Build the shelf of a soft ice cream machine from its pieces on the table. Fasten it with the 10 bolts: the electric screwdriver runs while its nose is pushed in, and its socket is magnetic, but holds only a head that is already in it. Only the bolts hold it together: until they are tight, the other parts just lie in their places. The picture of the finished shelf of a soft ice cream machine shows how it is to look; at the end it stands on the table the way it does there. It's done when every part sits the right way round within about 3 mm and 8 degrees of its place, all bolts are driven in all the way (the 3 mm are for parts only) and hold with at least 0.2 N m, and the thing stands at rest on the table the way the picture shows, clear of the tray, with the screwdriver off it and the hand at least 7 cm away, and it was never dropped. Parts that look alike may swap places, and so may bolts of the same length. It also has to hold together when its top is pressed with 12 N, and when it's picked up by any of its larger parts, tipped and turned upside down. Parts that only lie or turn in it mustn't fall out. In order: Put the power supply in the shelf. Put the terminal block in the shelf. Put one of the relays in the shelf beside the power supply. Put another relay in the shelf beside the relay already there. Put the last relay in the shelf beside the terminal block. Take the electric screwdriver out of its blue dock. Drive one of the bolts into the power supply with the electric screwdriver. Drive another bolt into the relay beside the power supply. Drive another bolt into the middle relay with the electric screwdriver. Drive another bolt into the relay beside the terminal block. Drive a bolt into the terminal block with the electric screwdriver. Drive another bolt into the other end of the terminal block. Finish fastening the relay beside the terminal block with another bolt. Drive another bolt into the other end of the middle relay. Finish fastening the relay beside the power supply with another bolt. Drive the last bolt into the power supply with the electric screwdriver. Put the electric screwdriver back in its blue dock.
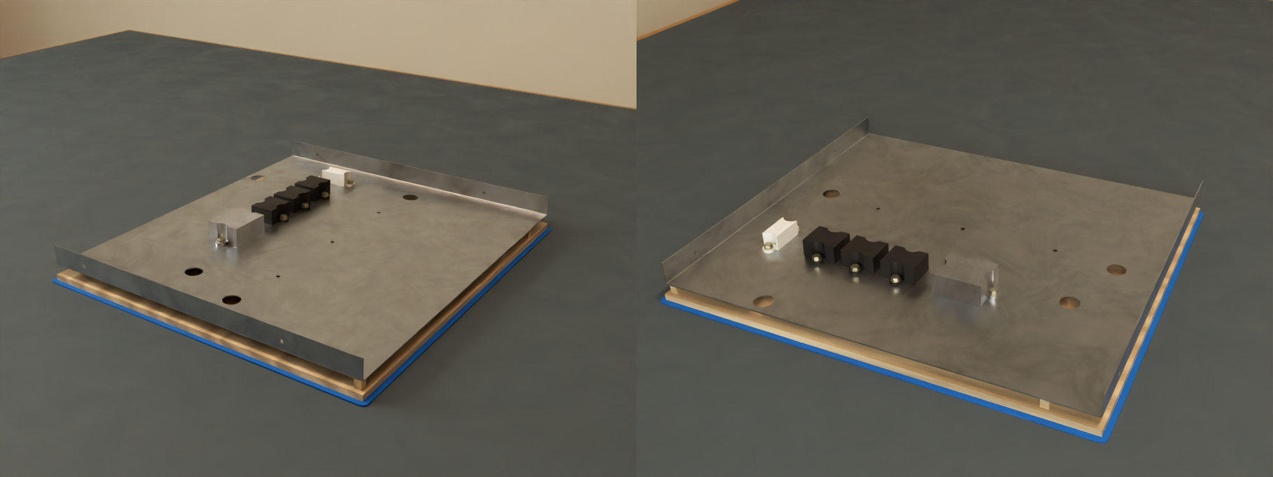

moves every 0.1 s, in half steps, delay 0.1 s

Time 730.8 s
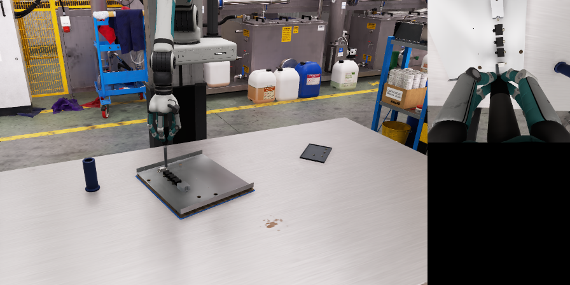C524 R458626550498600491409502541022t500480646i519495646m510515646r489515646l482495646e463482616

R498504502t502532477
R498506500t502532477
R498506502t502532477
R500506502t502532477
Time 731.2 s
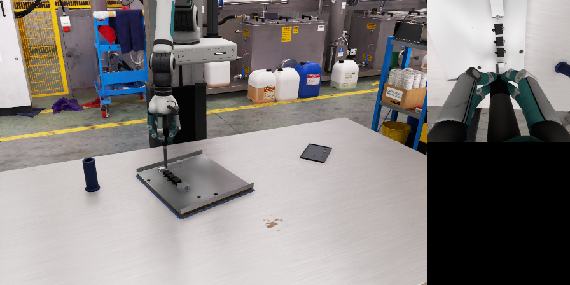C524 R457627550498600491409502541021t500480646i519495646m510515646r489515646l482495646e462482615

Rt502532477
Rt502532477
Rt502532477
Rt502532477i456512456
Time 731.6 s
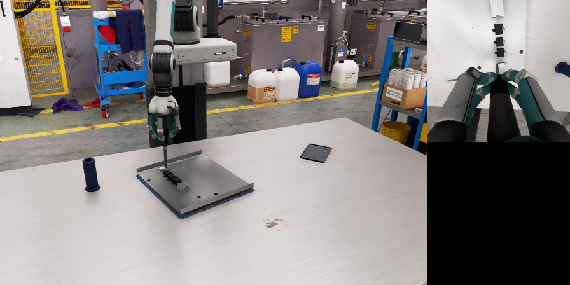C524 R458627550498600491409502541022t500480646i519495646m510515646r489515646l482495646e462482615

Rt502531478i457511459m475463460r524468467l539512465
R498508502t502526483i461509467m478467468r520473475l534511473
R498512502t502522487i467507475m482472476r516478482l528509480
R498516502t502518490i471507479m484476480r513482486l524507484
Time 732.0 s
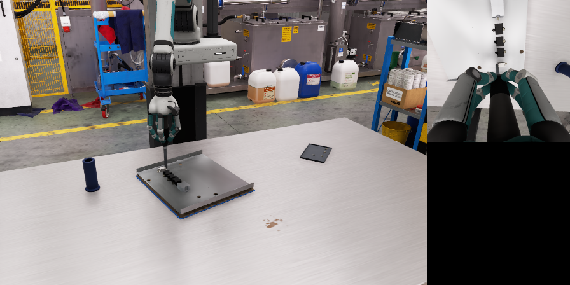C524 R458628550498600491409502541022t500480646i519494646m511515646r490515646l482495646e462483615

R499520504t502516492i473506482m486478483r511485489l521506487
R499522504t500515492i479506487m487482487r511483488l520506488
R499524504t500514493i480506489m488483488r511485489l518505490
Ri481505489m488484489r510486490l517505490
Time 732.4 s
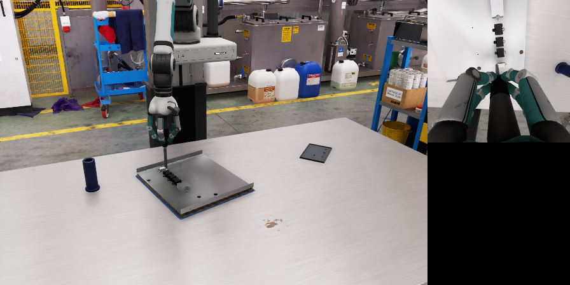C524 R457628550498600491409502541023t500480646i519495646m511515646r489515646l481495646e462483615

R499526506t500513494i482505490m489484490r510487491l516505491
Ri482504490m490485490
Ri483504491r509487492l515505492
Rt500512494m490485491
